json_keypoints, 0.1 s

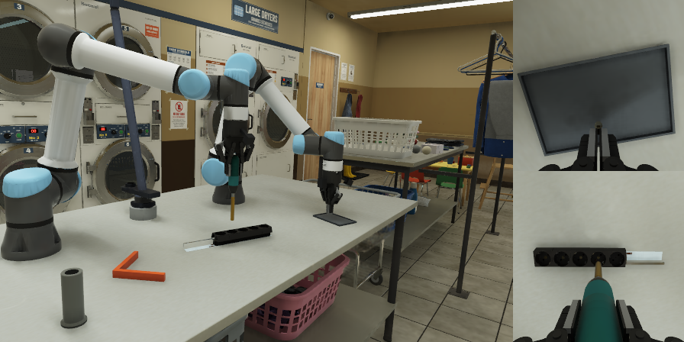R 426 30 1002, -1 0 -100, -32 -95 0, 32. L 539 482 811, 1 -1 -100, 88 -48 1, 2. Camera 1199 -854 1196, -60 78 -17, 79 62 4
{"right": {"points": [427.4, 30.1, 1122.5, 434.7, 54.9, 1002.5, 418.1, 5.6, 1002.5]}, "left": {"points": [537.6, 482.8, 931.5, 548.2, 476.9, 811.6, 529.1, 487.3, 811.4]}}

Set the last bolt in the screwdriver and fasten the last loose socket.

{"right": {"points": [427.3, 30.0, 1123.4, 433.1, 50.3, 1003.4, 419.6, 10.1, 1003.4]}, "left": {"points": [536.6, 475.1, 950.7, 544.4, 466.6, 830.8, 525.7, 473.6, 830.8]}}
